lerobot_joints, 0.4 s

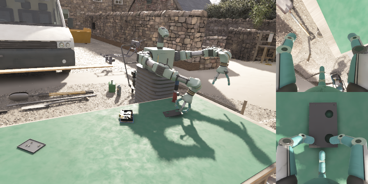R joints 86 9 -103 48 -136 119 50, 606 -180 34, -14 -36 -92, -65 73 -19, 45, tips 0 -31 133, 26 15 133, -27 15 133. L joints 111 48 -107 86 -111 109 -89, 540 330 199, -1 0 -100, 0 -100 0, 142, tips 0 82 147, 71 -41 147, -71 -41 147. Torso joints 283. Base. Camera 1528 -1145 650, -80 49 -35, 50 86 7
{"right_j1.pos": 85.9, "right_j2.pos": 8.8, "right_j3.pos": -103.3, "right_j4.pos": 48.4, "right_j5.pos": -135.7, "right_j6.pos": 119.4, "right_j7.pos": 49.8, "right_grip.pos": 32, "right_thumb_x.pos": 0.0, "right_thumb_y.pos": -30.8, "right_thumb_z.pos": 132.8, "right_index_x.pos": 26.5, "right_index_y.pos": 15.2, "right_index_z.pos": 132.5, "right_middle_x.pos": -26.5, "right_middle_y.pos": 15.4, "right_middle_z.pos": 132.6, "left_j1.pos": 110.6, "left_j2.pos": 47.8, "left_j3.pos": -106.9, "left_j4.pos": 85.8, "left_j5.pos": -111.4, "left_j6.pos": 108.9, "left_j7.pos": -89.1, "left_grip.pos": 100, "left_thumb_x.pos": 0.0, "left_thumb_y.pos": 82.0, "left_thumb_z.pos": 146.6, "left_index_x.pos": 71.1, "left_index_y.pos": -41.0, "left_index_z.pos": 146.5, "left_middle_x.pos": -71.1, "left_middle_y.pos": -41.0, "left_middle_z.pos": 146.5, "t1.pos": 282.7, "forward.pos": 0.0, "left.pos": 0.0, "turn_left.pos": 0.0}

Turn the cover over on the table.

{"right_j1.pos": 83.8, "right_j2.pos": 12.0, "right_j3.pos": -100.8, "right_j4.pos": 52.1, "right_j5.pos": -139.1, "right_j6.pos": 119.3, "right_j7.pos": 51.0, "right_grip.pos": 32, "right_thumb_x.pos": 0.0, "right_thumb_y.pos": -30.6, "right_thumb_z.pos": 132.7, "right_index_x.pos": 27.0, "right_index_y.pos": 15.6, "right_index_z.pos": 133.1, "right_middle_x.pos": -26.8, "right_middle_y.pos": 15.7, "right_middle_z.pos": 133.1, "left_j1.pos": 110.8, "left_j2.pos": 47.8, "left_j3.pos": -107.0, "left_j4.pos": 85.8, "left_j5.pos": -111.5, "left_j6.pos": 109.1, "left_j7.pos": -89.1, "left_grip.pos": 100, "left_thumb_x.pos": 0.0, "left_thumb_y.pos": 82.0, "left_thumb_z.pos": 146.6, "left_index_x.pos": 71.1, "left_index_y.pos": -41.0, "left_index_z.pos": 146.5, "left_middle_x.pos": -71.1, "left_middle_y.pos": -41.0, "left_middle_z.pos": 146.5, "t1.pos": 281.4, "forward.pos": 0.0, "left.pos": 0.0, "turn_left.pos": 0.0}
